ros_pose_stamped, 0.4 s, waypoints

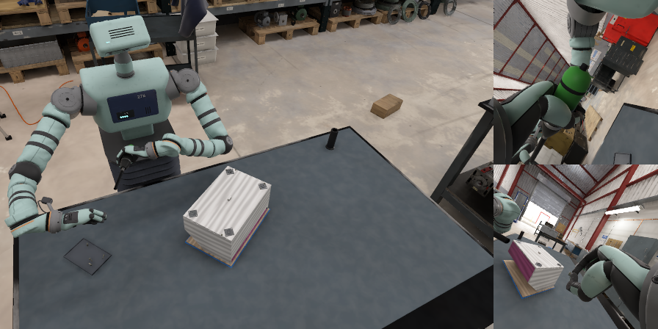R 581 -203 298, -10 62 -78, 39 74 55, 0, tips 15 35 90, 16 44 91, 6 38 53. L 317 -110 266, 2 -69 -73, 30 70 -65, 0, tips 12 -34 103, 17 -39 104, 4 -37 101. Base. Camera 1314 -112 1151, -64 34 -69, 42 90 5
right_pose: {position: {x: 0.5807, y: -0.2027, z: 0.2977}, orientation: {x: -0.171, y: -0.927, z: -0.315, w: 0.112}}
right_gripper: {position: 0.0000}
right_thumb: {thumb_x: 0.0152, thumb_y: 0.0347, thumb_z: 0.0901}
right_index: {index_x: 0.0158, index_y: 0.0445, index_z: 0.0913}
right_middle: {middle_x: 0.0057, middle_y: 0.0381, middle_z: 0.0527}
left_pose: {position: {x: 0.3171, y: -0.1103, z: 0.2661}, orientation: {x: 0.138, y: 0.919, z: -0.364, w: 0.064}}
left_gripper: {position: 0.0000}
left_thumb: {thumb_x: 0.0124, thumb_y: -0.0344, thumb_z: 0.1027}
left_index: {index_x: 0.0174, index_y: -0.0392, index_z: 0.1036}
left_middle: {middle_x: 0.0039, middle_y: -0.0372, middle_z: 0.1013}
base: {forward: 0.0000, left: 0.0000, turn_left: 0.000}

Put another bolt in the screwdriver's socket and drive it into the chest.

right_pose: {position: {x: 0.5666, y: -0.1959, z: 0.2961}, orientation: {x: -0.173, y: -0.927, z: -0.313, w: 0.113}}
right_gripper: {position: 0.0006}
right_thumb: {thumb_x: 0.0164, thumb_y: 0.0398, thumb_z: 0.0877}
right_index: {index_x: 0.0168, index_y: 0.0383, index_z: 0.0866}
right_middle: {middle_x: 0.0056, middle_y: 0.0376, middle_z: 0.0530}
left_pose: {position: {x: 0.3161, y: -0.1116, z: 0.2677}, orientation: {x: 0.125, y: 0.937, z: -0.315, w: 0.084}}
left_thumb: {thumb_x: 0.0183, thumb_y: -0.0542, thumb_z: 0.0938}
left_index: {index_x: 0.0154, index_y: -0.0193, index_z: 0.0917}
left_middle: {middle_x: 0.0040, middle_y: -0.0361, middle_z: 0.1007}
base: {forward: -0.0003, left: -0.0005, turn_left: 0.000}
